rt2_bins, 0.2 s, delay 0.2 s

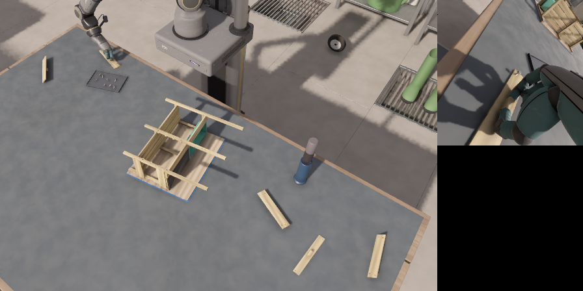R 269 -307 2, 0 1 -100, 28 96 1, 7, tips 15 26 90, 15 53 91, 5 38 52. Base. Camera 1033 854 1138, -48 -35 -81, -60 80 1

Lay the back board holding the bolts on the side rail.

0 128 128 132 128 128 128 255 128 128 128 128 128 128 128 128 128 128 128 128
